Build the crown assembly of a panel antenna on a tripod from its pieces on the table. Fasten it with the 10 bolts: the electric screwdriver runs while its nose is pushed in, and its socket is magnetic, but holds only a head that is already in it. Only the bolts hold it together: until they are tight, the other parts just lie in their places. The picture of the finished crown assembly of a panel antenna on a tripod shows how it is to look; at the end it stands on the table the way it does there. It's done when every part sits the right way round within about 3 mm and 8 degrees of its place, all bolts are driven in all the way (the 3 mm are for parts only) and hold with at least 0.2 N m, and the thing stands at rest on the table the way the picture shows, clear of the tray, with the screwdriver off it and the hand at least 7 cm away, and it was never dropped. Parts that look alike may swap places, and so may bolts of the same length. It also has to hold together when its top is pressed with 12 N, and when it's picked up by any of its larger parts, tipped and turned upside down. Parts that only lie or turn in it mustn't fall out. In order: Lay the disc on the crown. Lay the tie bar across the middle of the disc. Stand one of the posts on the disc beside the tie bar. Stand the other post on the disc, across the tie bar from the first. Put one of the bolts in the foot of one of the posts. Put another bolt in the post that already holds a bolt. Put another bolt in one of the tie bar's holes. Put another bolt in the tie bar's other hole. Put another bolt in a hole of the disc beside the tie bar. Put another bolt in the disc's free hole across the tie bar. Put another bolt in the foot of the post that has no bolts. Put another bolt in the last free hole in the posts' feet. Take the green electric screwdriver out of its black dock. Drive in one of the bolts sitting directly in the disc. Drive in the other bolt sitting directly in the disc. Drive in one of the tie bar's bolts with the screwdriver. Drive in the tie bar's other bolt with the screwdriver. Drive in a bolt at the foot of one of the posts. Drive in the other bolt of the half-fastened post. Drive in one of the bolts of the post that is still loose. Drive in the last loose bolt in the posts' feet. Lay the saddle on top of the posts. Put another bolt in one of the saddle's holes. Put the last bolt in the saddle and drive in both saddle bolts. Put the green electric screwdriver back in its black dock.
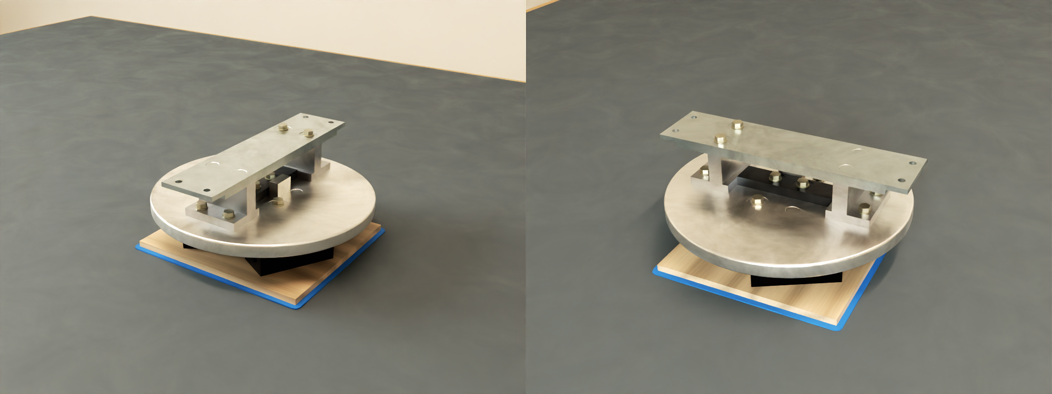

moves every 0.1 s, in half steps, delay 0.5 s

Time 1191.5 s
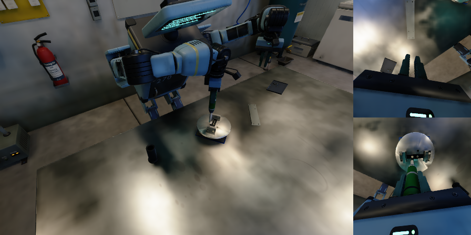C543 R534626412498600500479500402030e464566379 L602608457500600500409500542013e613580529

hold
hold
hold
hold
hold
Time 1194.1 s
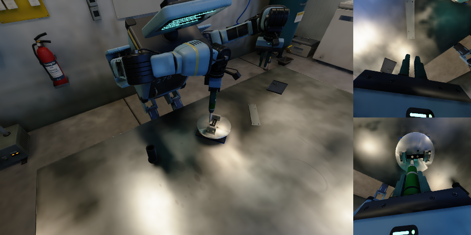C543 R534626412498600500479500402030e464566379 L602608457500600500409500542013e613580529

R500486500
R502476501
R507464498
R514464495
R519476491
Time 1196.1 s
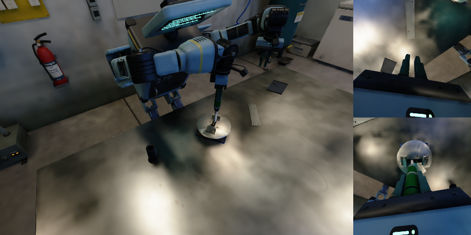C543 R539621409499600500479500402030e467566381 L602608457500600500409500542013e613580529

R499508502
hold
R502508501
hold
R500506500e500496500
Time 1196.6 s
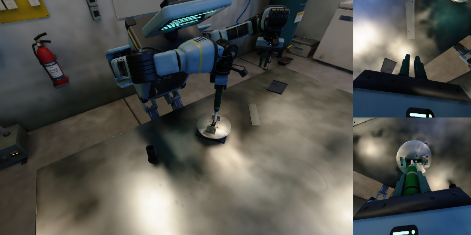C543 R539621409499600499479499402030e467566381 L602608457500600500409500542013e613580529

hold
hold
hold
R501506498
hold
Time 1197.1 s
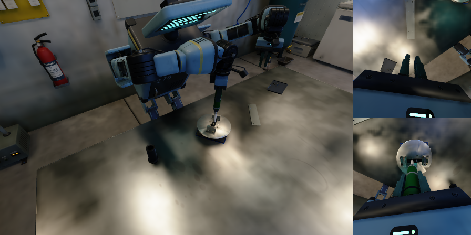C543 R539622409498600500479500402030e467566381 L602608457500600500409500542013e613580529

hold
R500506500
hold
R502508501
hold
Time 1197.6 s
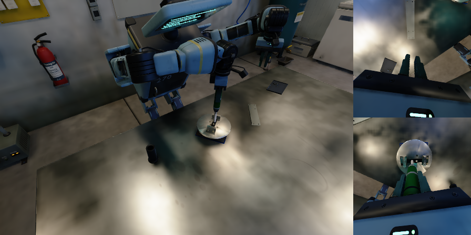C543 R539622409498600500479500402030e467565381 L602608457500600500409500542013e613579529

hold
R500506500
hold
R500508500
hold
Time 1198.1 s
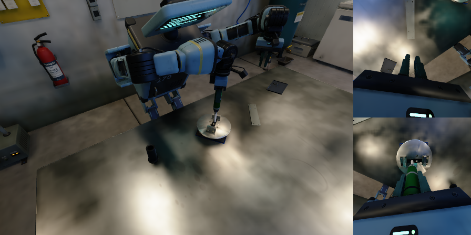C543 R539623409498600500479500402030e467565381 L602608457500600500409500542013e613579529

hold
hold
hold
R500508500
hold
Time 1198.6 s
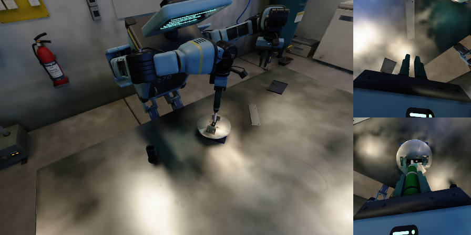C543 R538623409498600500479500402030e467566380 L602608457500600500409500542013e613579529

R501508498
hold
hold
R502508501
hold
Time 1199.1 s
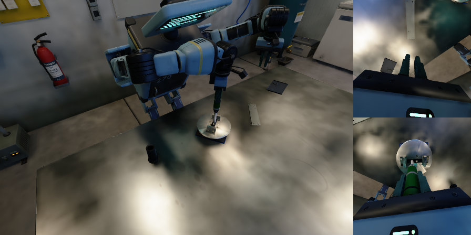C543 R538623409499600500479500402030e467566380 L602608457500600500409500542013e613579529

hold
hold
hold
hold
R500508500
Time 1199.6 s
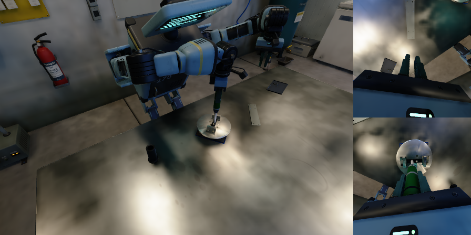C543 R539623409498600500479500402030e467566380 L602608457500600500409500542013e613579529

hold
hold
R500508500
hold
R500508500
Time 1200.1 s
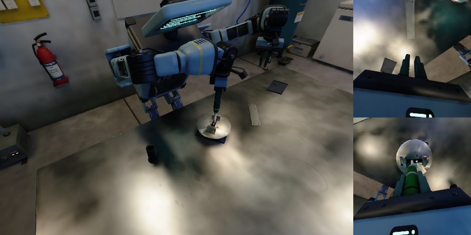C543 R539623409498600500479500402030e467566380 L602608457500600500409500542013e613579529

hold
R500508500
hold
hold
R501510498
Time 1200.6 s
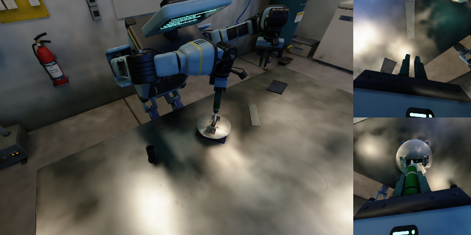C543 R538624409498600500479500402030e467566380 L602608457500600500409500542013e613579529

hold
hold
R502508501
hold
hold
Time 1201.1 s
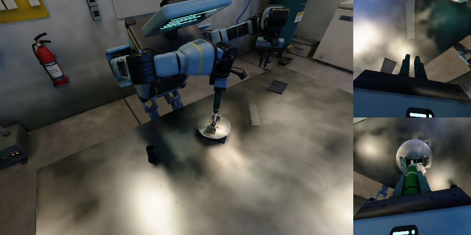C543 R538624409499600500479500402029e467566380 L602608457500600500409500542013e613579529

hold
hold
hold
hold
hold
hold
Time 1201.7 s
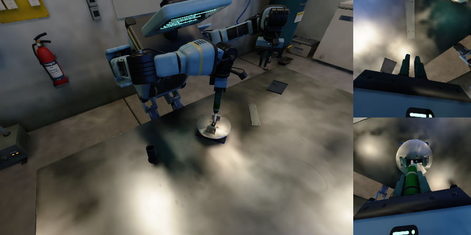C543 R539624409498600500479500402029e467566380 L602608457500600500409500542013e613579529

hold
hold
hold
hold
hold
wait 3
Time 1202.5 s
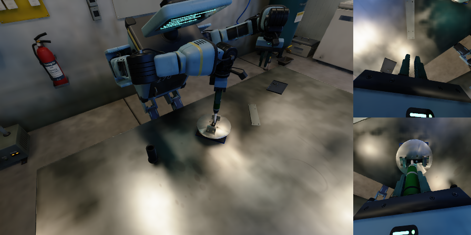C543 R539624409498600500479500402029e467566380 L602608457501600500409500542013e613579529

hold
hold
hold
hold
hold
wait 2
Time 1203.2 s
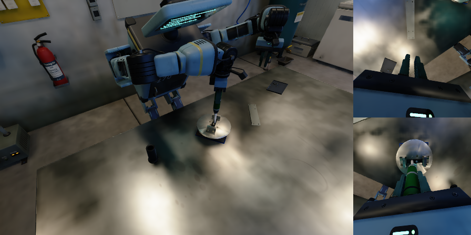C543 R539624409498600500479500402029e467566380 L602608457500600500409500542013e613579529

hold
hold
hold
hold
hold
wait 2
